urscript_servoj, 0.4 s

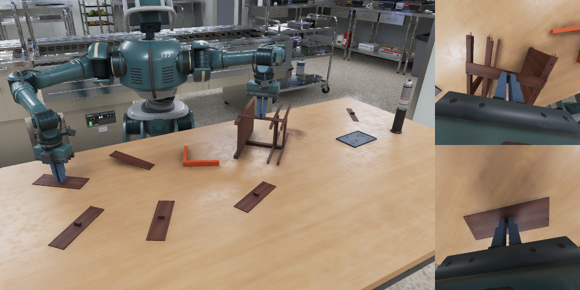R joints 86 52 -95 85 -91 82 -129, 514 -311 17, 0 1 -100, 30 95 0, 7. L joints 114 74 -102 102 -81 99 2, 418 399 169, 0 0 -100, -43 -90 0, 7. Torso joints 269. Base. Camera 1533 84 621, -88 12 -45, 14 99 0
servoj([1.5025, 0.9028, -1.6585, 1.4868, -1.5959, 1.4265, -2.2480]) # right
rq_move(239) # right
servoj([1.9978, 1.2855, -1.7867, 1.7760, -1.4150, 1.7344, 0.0382]) # left
rq_move(240) # left
set_torso([0.269])
set_base([0.000, 0.000, 0.0000])

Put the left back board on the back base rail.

servoj([1.5226, 0.9069, -1.6497, 1.4941, -1.5862, 1.4524, -2.2461]) # right
rq_move(254) # right
servoj([1.9947, 1.2876, -1.7895, 1.7767, -1.4186, 1.7307, 0.0370]) # left
rq_move(255) # left
